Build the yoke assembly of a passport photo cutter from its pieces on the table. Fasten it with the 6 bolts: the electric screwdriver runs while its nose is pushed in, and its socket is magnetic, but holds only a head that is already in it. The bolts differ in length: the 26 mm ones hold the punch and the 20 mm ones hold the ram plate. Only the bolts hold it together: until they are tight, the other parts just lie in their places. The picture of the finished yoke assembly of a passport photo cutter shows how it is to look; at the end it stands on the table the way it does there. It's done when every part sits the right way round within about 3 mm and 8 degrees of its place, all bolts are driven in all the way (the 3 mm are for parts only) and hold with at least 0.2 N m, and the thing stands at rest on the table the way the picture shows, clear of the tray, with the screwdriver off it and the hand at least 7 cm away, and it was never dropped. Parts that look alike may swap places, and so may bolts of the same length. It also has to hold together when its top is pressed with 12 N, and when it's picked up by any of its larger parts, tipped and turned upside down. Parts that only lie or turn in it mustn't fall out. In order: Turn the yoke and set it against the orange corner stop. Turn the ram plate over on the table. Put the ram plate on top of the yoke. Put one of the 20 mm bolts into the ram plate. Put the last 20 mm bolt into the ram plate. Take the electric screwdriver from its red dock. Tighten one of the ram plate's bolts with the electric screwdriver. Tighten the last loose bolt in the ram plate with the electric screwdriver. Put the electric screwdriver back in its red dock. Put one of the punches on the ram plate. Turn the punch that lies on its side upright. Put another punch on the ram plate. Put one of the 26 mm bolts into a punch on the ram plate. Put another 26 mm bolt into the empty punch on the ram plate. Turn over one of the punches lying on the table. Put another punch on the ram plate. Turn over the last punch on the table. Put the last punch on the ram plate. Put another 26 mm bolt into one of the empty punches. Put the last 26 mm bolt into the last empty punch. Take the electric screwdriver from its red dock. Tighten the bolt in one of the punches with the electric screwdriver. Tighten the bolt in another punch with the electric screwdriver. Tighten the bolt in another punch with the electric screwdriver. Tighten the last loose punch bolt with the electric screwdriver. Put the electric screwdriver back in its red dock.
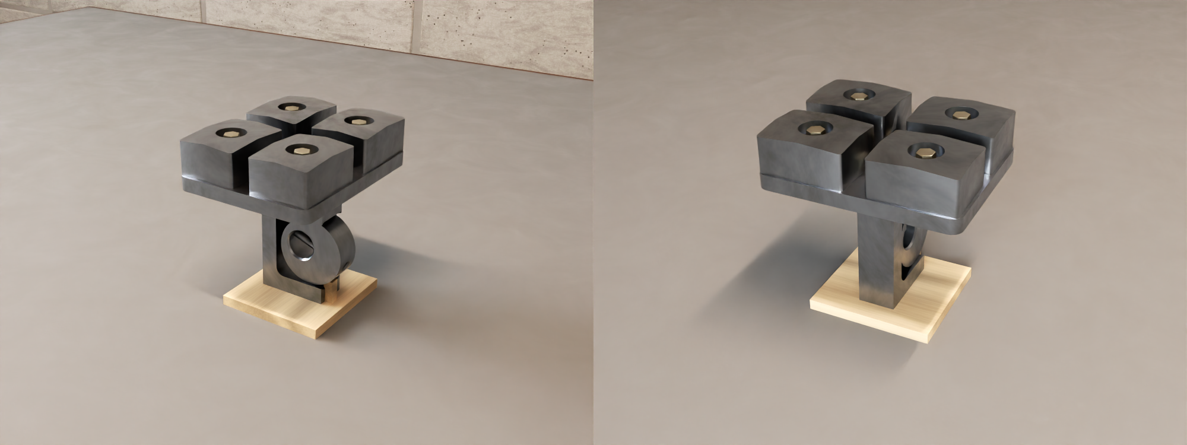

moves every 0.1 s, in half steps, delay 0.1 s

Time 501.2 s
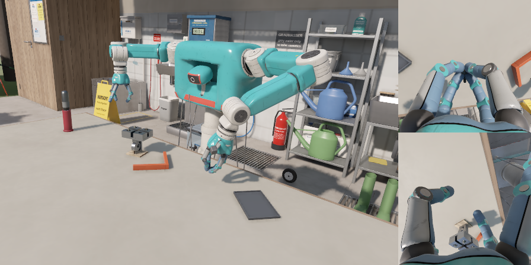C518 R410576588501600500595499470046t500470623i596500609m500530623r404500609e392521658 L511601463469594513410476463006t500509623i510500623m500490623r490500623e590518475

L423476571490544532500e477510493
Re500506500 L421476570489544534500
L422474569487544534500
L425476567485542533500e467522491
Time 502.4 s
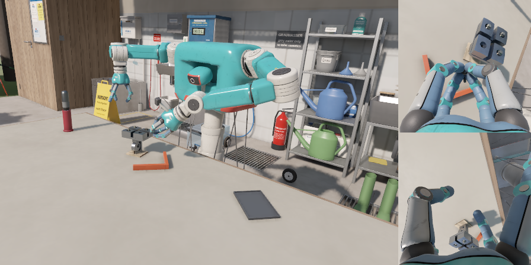C518 R410576588500600500595500470046t500470623i596500609m500530623r404500609e391522658 L460586506427561531462426556006t500509623i510500623m500490623r490500623e566533471

L430474565472524539500
L438480560474520533500
L460500538483512521500
L483516517494506510500t500495497
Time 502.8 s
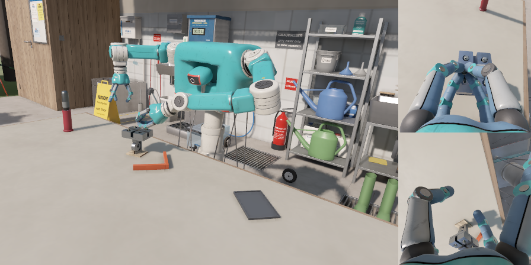C518 R410576588501600500595500470046t500470623i596500609m500530623r404500609e391522658 L444582520418547534494434575006t500509623i510500623m500490623r490500623e553544474

L497512503498502506500
hold
L502498501i494500497
hold
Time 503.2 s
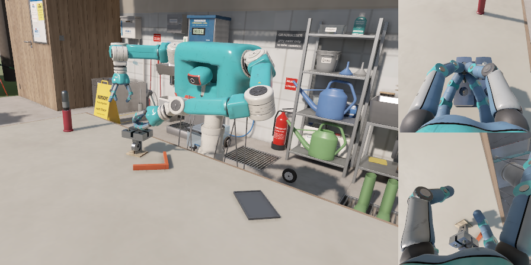C518 R410576588501600500595500470046t500470623i596500609m500530623r404500609e391522658 L441584522417543535499436577006t500509623i510500623m500490623r490500623e552548476

hold
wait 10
Lm500508495
hold
hold
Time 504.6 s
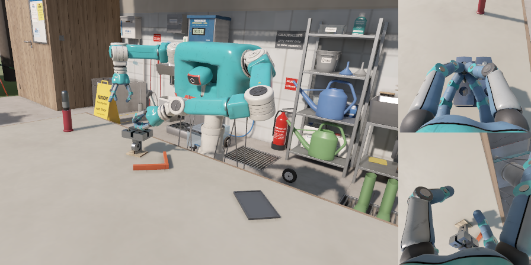C518 R410576588501600500595500470046t500470623i596500609m500530623r404500609e391522658 L441584522417543535499436577006t500509623i510500623m500490623r490500623e552548476

hold
hold
hold
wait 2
L503496499497500492500
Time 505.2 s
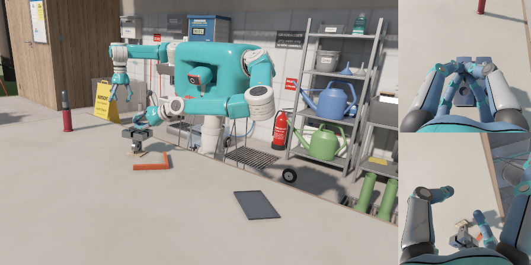C518 R410576588501600500595500470046t500470623i596500609m500530623r404500609e391522658 L441584522417543535499436577006t500509623i510500623m500490623r490500623e552548476

L504498495492500482500
L506500496493500484500e483462489
L507504498497500492500
L509504499m500508496
